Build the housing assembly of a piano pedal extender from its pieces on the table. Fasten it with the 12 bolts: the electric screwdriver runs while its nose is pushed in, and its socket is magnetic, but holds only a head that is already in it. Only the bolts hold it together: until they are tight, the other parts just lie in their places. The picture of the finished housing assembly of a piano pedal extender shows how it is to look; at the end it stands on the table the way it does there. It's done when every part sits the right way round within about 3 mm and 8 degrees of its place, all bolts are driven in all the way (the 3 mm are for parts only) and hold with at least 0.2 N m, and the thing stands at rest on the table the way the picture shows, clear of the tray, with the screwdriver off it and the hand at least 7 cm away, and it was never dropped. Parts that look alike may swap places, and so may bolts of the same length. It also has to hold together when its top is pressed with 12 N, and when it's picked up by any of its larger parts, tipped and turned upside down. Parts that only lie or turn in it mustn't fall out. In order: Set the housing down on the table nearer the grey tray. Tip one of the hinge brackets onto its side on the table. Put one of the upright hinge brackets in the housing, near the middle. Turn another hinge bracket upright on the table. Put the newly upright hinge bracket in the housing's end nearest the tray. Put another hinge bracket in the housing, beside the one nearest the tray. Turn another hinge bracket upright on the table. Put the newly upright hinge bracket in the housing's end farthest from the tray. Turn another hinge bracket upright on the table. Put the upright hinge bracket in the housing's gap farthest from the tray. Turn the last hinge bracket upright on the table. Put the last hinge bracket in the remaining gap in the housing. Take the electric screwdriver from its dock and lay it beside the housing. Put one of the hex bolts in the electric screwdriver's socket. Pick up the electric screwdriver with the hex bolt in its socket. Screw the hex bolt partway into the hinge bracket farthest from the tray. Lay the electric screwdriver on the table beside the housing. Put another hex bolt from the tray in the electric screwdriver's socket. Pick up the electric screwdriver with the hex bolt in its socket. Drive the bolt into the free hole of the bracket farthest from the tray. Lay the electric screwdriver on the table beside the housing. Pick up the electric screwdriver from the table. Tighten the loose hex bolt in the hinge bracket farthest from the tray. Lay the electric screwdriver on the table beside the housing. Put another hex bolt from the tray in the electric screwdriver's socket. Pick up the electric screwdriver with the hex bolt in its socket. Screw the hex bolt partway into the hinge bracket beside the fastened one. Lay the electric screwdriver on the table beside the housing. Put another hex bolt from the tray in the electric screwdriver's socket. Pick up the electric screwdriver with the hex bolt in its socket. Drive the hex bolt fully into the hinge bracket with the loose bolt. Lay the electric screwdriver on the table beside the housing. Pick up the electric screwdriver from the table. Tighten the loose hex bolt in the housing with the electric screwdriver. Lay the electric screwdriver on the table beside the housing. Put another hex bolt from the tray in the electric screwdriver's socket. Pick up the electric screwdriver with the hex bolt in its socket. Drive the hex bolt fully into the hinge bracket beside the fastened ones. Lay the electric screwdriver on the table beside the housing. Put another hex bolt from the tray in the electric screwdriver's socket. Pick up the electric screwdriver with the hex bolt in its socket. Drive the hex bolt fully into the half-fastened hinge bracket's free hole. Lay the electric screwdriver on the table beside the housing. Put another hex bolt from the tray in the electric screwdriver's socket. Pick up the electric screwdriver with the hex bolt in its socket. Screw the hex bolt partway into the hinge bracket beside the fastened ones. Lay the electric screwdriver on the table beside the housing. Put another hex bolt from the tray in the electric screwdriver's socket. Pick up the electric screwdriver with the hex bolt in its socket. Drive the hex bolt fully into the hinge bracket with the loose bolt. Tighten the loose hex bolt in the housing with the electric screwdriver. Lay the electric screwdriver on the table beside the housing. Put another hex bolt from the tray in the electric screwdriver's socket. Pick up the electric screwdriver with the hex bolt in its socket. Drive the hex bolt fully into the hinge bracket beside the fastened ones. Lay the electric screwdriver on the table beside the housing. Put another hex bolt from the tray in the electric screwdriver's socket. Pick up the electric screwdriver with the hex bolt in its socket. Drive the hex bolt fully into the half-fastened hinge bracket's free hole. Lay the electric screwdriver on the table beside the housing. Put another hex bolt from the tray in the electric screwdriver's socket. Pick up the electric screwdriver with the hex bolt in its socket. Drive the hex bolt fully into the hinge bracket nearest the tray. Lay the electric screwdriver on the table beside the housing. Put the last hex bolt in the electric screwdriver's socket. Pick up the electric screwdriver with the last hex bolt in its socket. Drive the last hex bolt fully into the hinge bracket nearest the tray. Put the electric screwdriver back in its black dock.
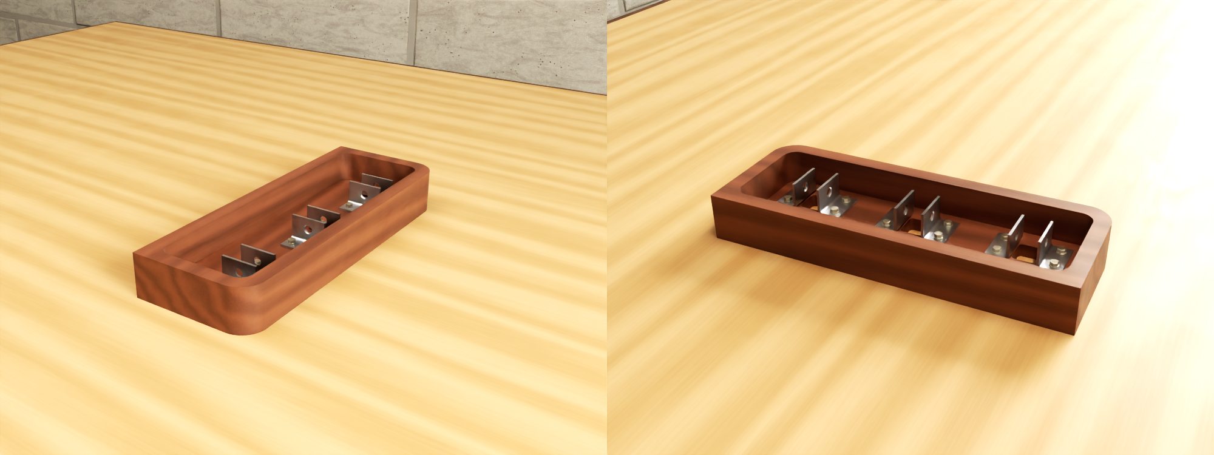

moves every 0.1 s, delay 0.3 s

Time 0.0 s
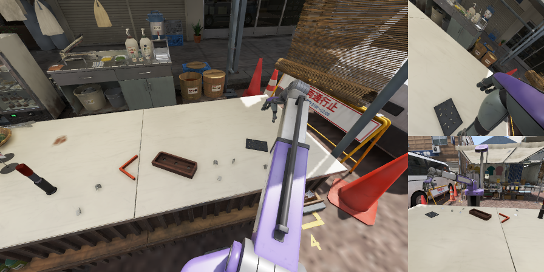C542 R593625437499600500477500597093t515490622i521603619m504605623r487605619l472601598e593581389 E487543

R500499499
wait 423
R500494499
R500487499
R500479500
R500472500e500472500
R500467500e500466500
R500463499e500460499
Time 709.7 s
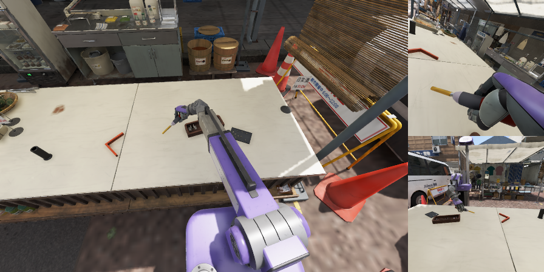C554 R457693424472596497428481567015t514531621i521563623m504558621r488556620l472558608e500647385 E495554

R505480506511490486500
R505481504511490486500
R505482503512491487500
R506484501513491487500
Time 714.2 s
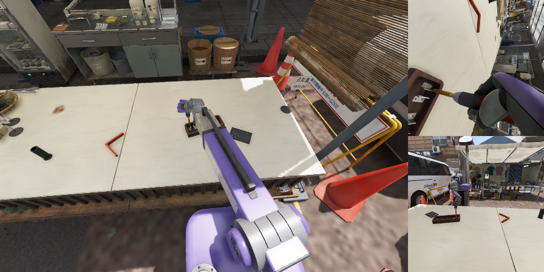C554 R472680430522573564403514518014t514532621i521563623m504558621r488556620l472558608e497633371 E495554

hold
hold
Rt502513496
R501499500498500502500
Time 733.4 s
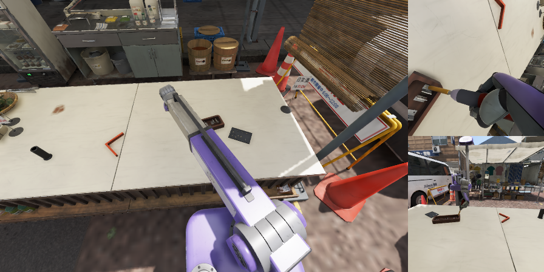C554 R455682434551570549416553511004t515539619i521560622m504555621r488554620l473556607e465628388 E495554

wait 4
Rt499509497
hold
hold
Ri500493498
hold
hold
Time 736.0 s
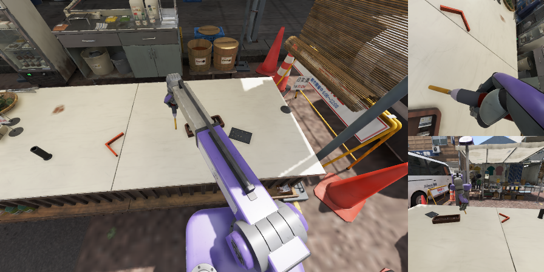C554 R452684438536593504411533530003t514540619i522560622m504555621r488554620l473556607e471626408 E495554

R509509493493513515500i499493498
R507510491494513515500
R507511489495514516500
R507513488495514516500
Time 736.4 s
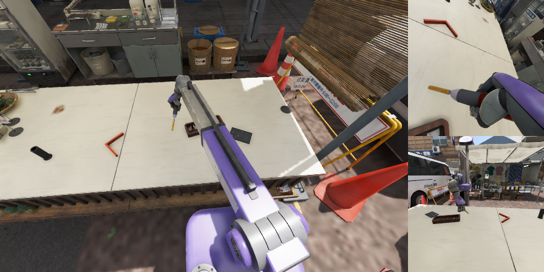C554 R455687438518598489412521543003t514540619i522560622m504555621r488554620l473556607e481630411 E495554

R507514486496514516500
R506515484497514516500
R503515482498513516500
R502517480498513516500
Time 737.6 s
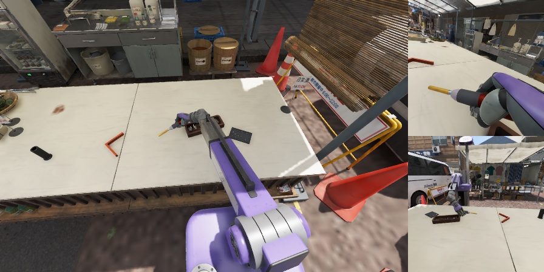C554 R453707419450586486445482582003t513540619i521560622m504555621r488554620l473556607e502663382 E495554

Rt502509496
hold
R501498499
hold
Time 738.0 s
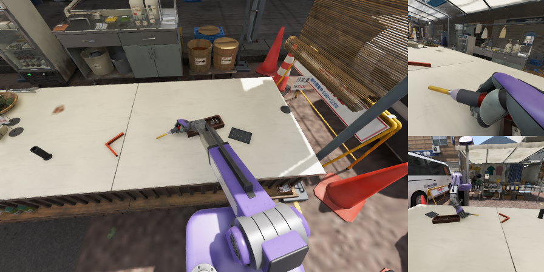C554 R451714416443582491453477585003t513540619i521560622m504555621r488554620l473556607e502671376 E495554

Rt501508497
hold
hold
Ri500494499
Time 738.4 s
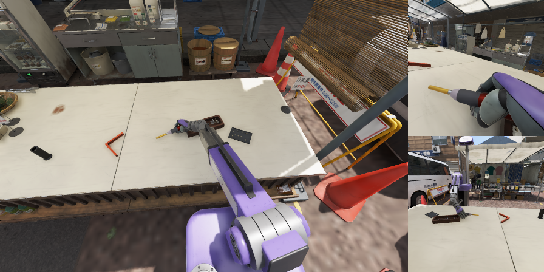C554 R451714416443582491453477586003t514540619i521560622m504555621r488554620l473556607e502671376 E495554

hold
hold
Ri500492498
Ri500493498
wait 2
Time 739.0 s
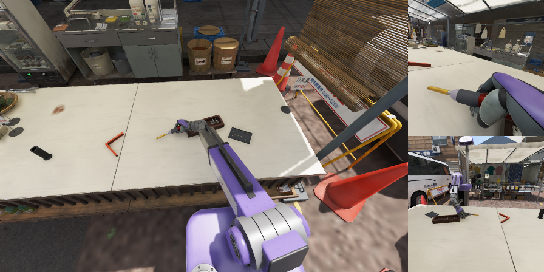C554 R451714416443582491453477586004t514539619i521560622m504555621r488554620l473556607e502671376 E495554

Ri499495499
Rt501509496
hold
Ri500493498
hold
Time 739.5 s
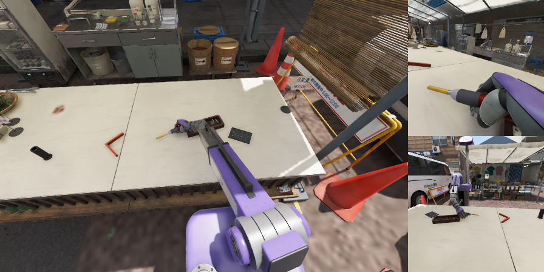C554 R451714416443582491453477586003t514540619i521560622m504555621r488554620l473556607e502671376 E495554

R501499499t503506499i500491498
R500502498501500498500
R500506498501501496500
R500507498
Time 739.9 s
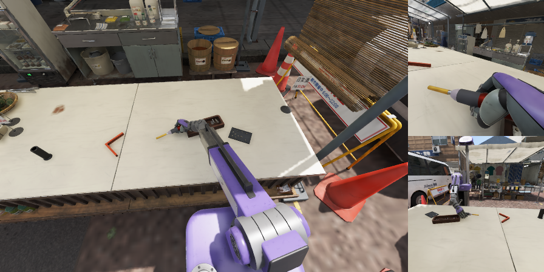C554 R451714416443582491453477586003t514540618i521559622m504555621r488554620l473556607e502671376 E495554

R501507499t502509497
R501505499
R501504500501500500500t502506498i499495499
Rt501502500i500499500
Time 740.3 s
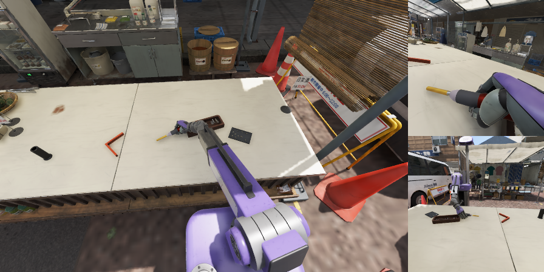C554 R451717415446584492453478586005t514538620i521559622m504555621r488554620l473556607e500672375 E495554

Rt500499500i500501500r500501500
Rm500501500l500501500
Rt500499500m500502500r500502500l500502500
Ri500501500r500503500l500502500
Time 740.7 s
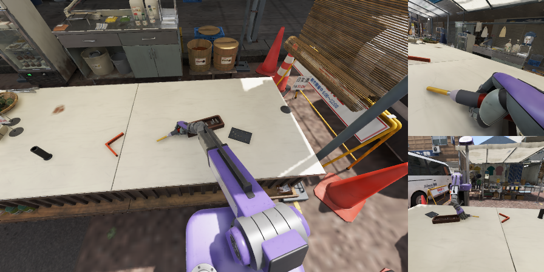C554 R450719415446584493453477586006t514537620i521560622m504555621r488554619l473556607e500674375 E495554

Rt501498499i500503500m500504500r500505500l500504500
Rt501498499i500504500r500507501
Rt501498499
Ri500501500r500502501
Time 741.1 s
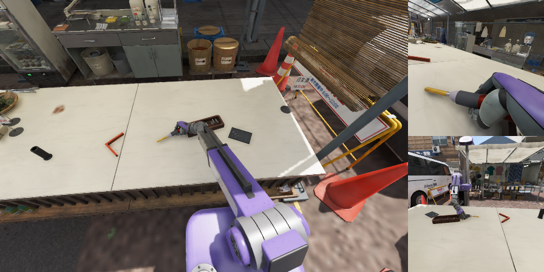C554 R451719415446584493453477586010t513534621i521561623m504557621r488555619l473558608e500674375 E495554

R501499499t500498501i500502500m500503501r500502500l500503500
Rt500494502i500506500m500508502r499507500l500510500
Rm500508502l500511500
Rt501495501m500507501r499508500l500509500
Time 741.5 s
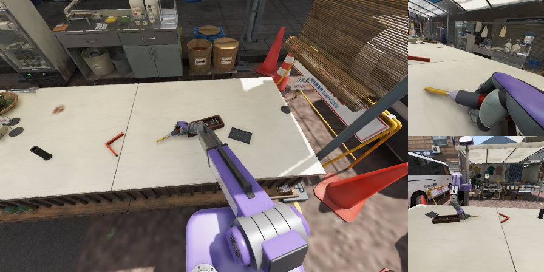C554 R451719415446584492453478586015t514532619i521564623m504560621r488561620l473561607e500674375 E495554

Rt501497501
Rl500501500
Rt500498500i500501500m500502500r500502500l500501500
Rt500495500i500504500m500505500r500505500l500504500
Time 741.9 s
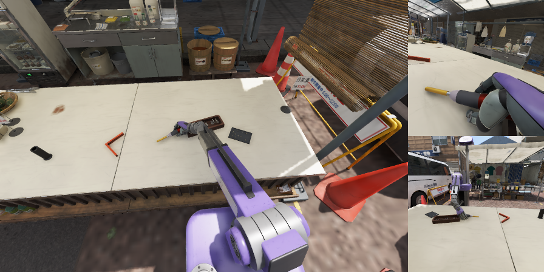C554 R451719415446584492453478586028t515526621i521570623m504569623r487569620l473572608e500674375 E495554

Ri500505500m500505500l500505500
hold
hold
hold
Rt500498500i500501500m500502500r500502500l500501500
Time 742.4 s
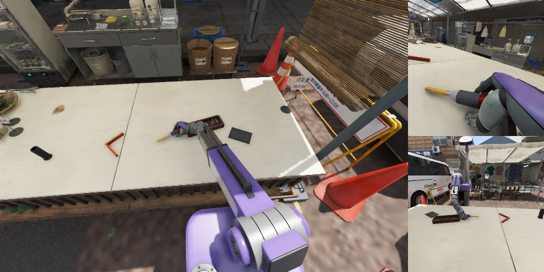C554 R451719415446584492453478586037t515522622i521573623m504574623r487574620l472576607e500674375 E495554

R501498499t500495500i500504500m500505500r500505500l500505499
Rt500493500i500507500m500507500r500507500l500507499
hold
R501498500
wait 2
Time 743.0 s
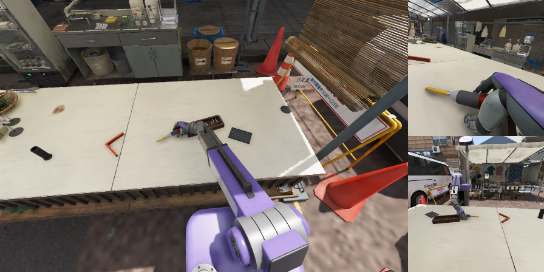C554 R451719415446584492453478586048t515517622i521579623m504579623r487580620l472581607e500674375 E495554

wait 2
R502495498
R503490496
R504481494
R505474493
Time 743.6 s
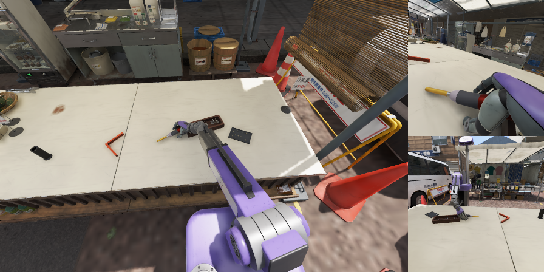C554 R451718415446584492453478586054t515513622i521582623m504582623r487582620l472584606e500674375 E495554

R504469494
R504468496
R502476498
R502487499
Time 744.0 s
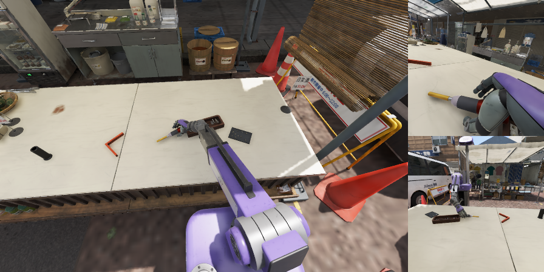C554 R452711413446584492453478586054t515513622i521582623m504582623r487582620l472584606e501669373 E495554

hold
hold
hold
hold
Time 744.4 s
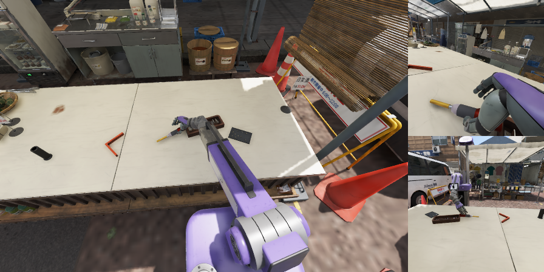C554 R452704413446584492453478586054t515513622i521582623m504582623r487582620l472584606e502661372 E495554

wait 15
Rt500496501i499504500m500494499r500498499
Rt500489501i497512498m500480493r500487498l501491501
Rt500482501i495517497m501465480r501467485l504470497
Rt500481500i495517496m502465471r503457470l507458484
Rt500486499m501476477r504463462l508460467
Rl506476468
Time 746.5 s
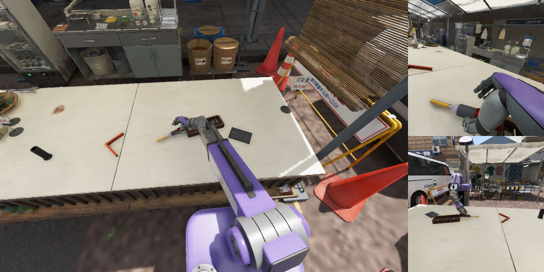C554 R452704413446584492453478586057t515510623i520587623m504575621r487579619l473582606e502661372 E495554

Rm501495492
Rm501497493l502499493
Rr500500498l502499497
Rr500500499
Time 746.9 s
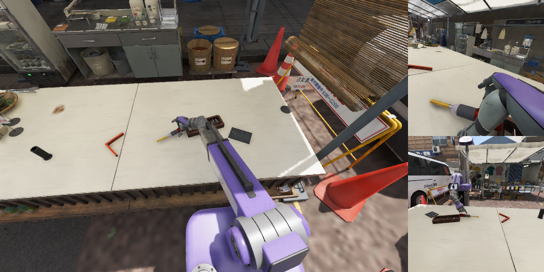C554 R453704413446584492453478586066t515490622i516603619m505540594r491533583l480535580e502661372 E495554

Rm500499499
hold
R501498500t500502500i500499500
R507493499500504500500t501505500i500496501
R515486498499510498500t501508500i500493502
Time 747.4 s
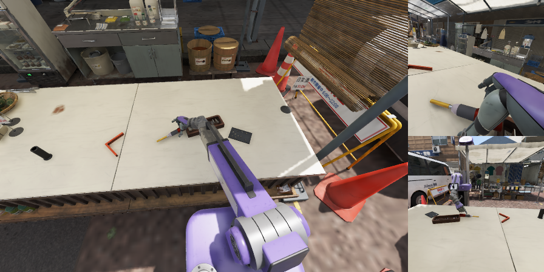C554 R452704413446584492453478586066t515490622i516603619m506537587r491532578l481532571e502661372 E495554

R528483497499518497500t500510500i499491503
R538484497498525495500t500510499i500490502
R543488496497530494500t500510495i500489496
R542491495497532494500t500512488i500489490
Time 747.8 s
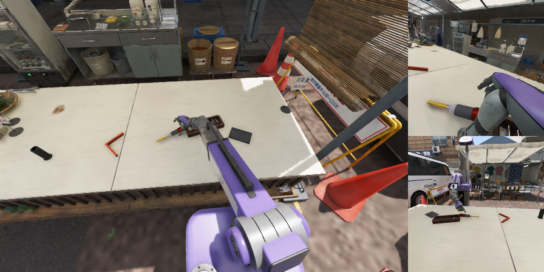C554 R456701412447585496460479589057t515496622i516598620m506536587r491532578l482532571e503659369 E495554

R539494495497533494500t500510487i501490485
R536496497497532495500t500510489i501490487
R535497498496533495500t501509493i502490493
R535498499495534495500t501510495i501490497
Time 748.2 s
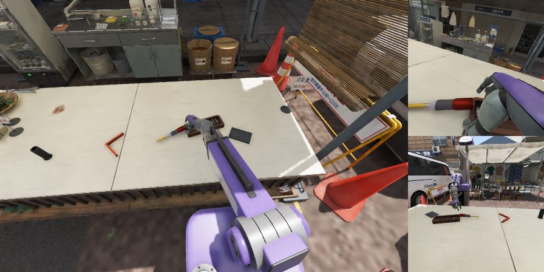C554 R471698412454588511495485599035t515510615i515584615m506536587r491532578l482532571e506652358 E495554

R537498499494537495500t501510497i501491499
R537498500494539496500t501511498i501490499
R536499499494539497500t501510499i501490499
R536500500493539498500t501508500i501495500
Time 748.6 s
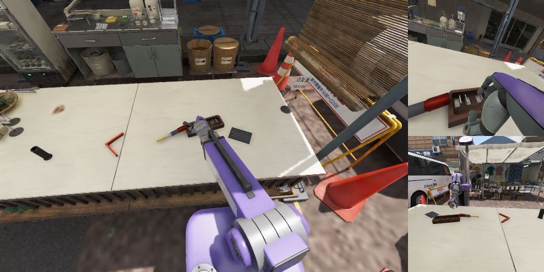C554 R485697411467592522536491593018t516522605i517572605m506536587r491532578l482532571e504648351 E495554

R536501500492538498500t501505500i501495499
R536501500492539499500t500500501i500499499
R535502500492539500500t500499498i501493497m500499498r500499497l501500498
R534502499493539502500t501507495i503487493m500498496r500499496l502499497
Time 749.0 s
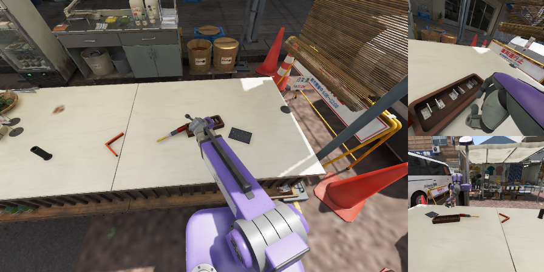C554 R499697411482595527576497565002t517533604i518563605m506536587r491532578l482532571e499646353 E495554

R535502499493538503500t501513492i503484490m500498496r500499496l502499496
R536503499493538504500t501512494i501491494m500498496r500499496l502499496
R536505499493538504500t499497504i497510506m500502503r500500502l500501502
R536506499494539505500i498510506r500501503l500502504
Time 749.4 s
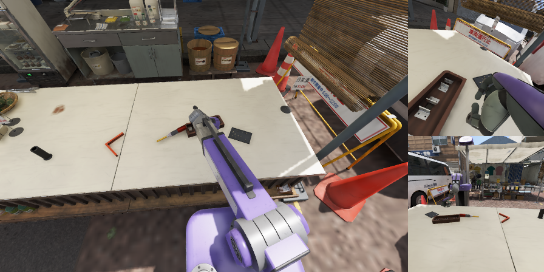C554 R512698411493597524598502521000t518536602i522553600m506535584r491531576l482531569e498645365 E495554

R537506498495538506500m500501503
R539506497496538507500m500501502l500501502
R542508496496538507500t500499500
R543511497497538507500i499501500
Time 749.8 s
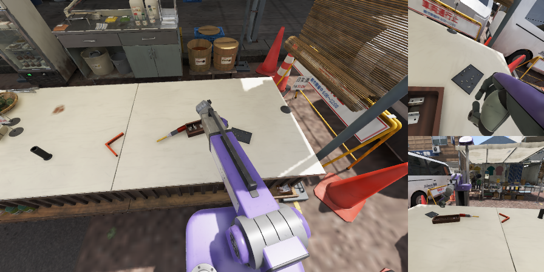C554 R525700410497598519596508472000t517537603i519558603m506536586r491531577l482532569e504644379 E495554

R544514498498538507500
R544517498500538507500
R543520498500536507500
R537525498501532506500
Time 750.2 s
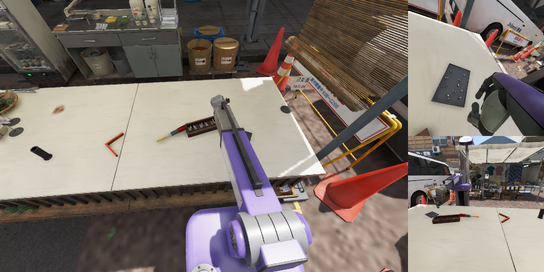C554 R540704409497599516569514429000t517536604i519560604m506536587r491532578l482532570e520645392 E495554

R528529499501525505500
R517528499501517503500
R508523499501511502500
R503513499501505501500
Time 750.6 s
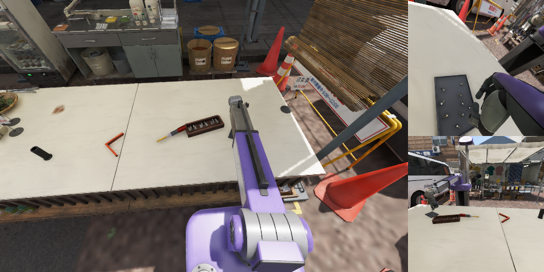C554 R555712409496598518530519406000t517536604i519560604m506536587r491532578l482532570e542651399 E495554

R500505499
hold
R500499499
hold
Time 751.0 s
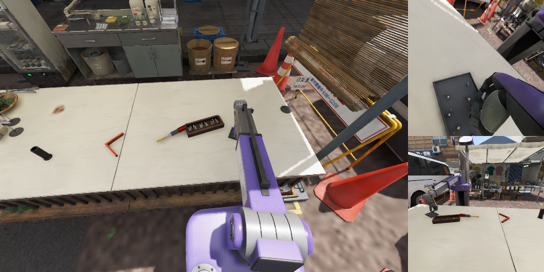C554 R558720409497598520516520403000t517536604i519560604m506536587r491532578l482532570e550659401 E495554

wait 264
R503500500497500500500
R506502500493500499500
R508503501490500499500
R508503501490500499500
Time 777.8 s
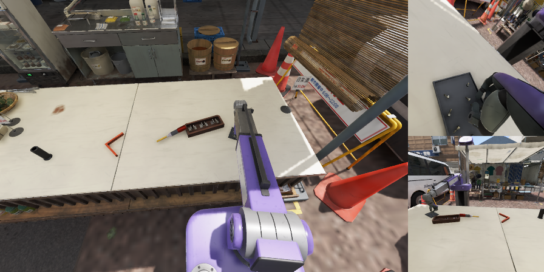C554 R558720409496598520517520404000t517536604i519560604m506536587r491532578l482532570e550659400 E495554

R508503501490500498500
R508503501490500498500
R506505500492500499500
R504506500
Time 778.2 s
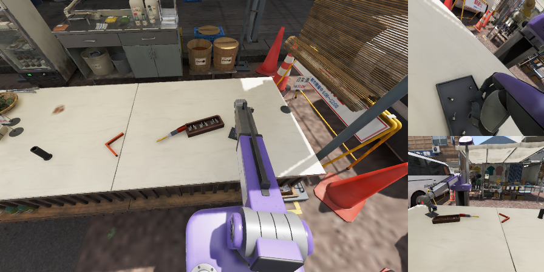C554 R561722409498600508517508402000t517536604i519560604m506536587r491532578l482532570e551662406 E495554

R501506499
R500504499
R500502499
hold
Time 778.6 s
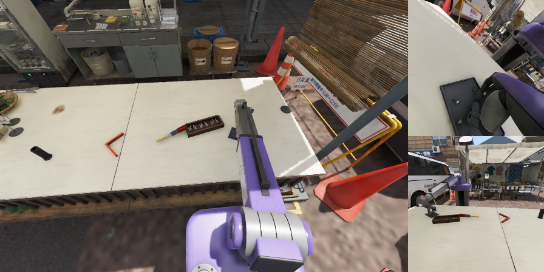C554 R563724409499600499517499402000t517536604i519560604m506536587r491532578l482532570e553666411 E495554

Ri500500501
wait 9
Rt500502500i500499500
Rt500502499i500498499m500500499r500499499
Rt501505498i501496498m500498496r500499496l501499497
Rt501506497i501495497l502499496
R500500500i501495498m500498496r500499496
Rt500504498m500498496r500499496l502500496
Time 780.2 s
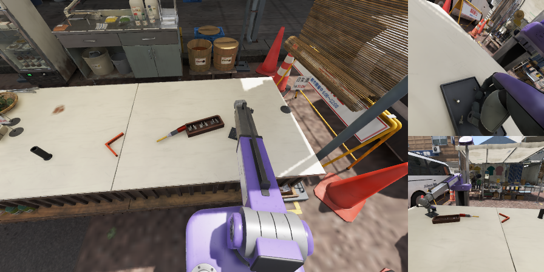C554 R563725409499600499517499402000t518537604i519559604m506536587r491532578l482532570e553667412 E495554

Rt500503499i500497499m500498496r500499496l501499496
Rt500504499i500497499m500499496r500499496
Ri500496498m500499496r500499496l501499496
R501500499i501496498m500499496r500499496l501500496
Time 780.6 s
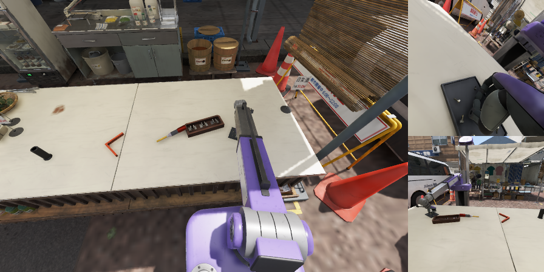C554 R563725409499600499517500402000t518542601i520555602m507534582r492530574l483531566e553667412 E495554

Rt501504498m500499496r500499496
Ri501496498m500499496r500499496
Rt500505498m500499496r500500496l500501498
Rm500500497r500500496
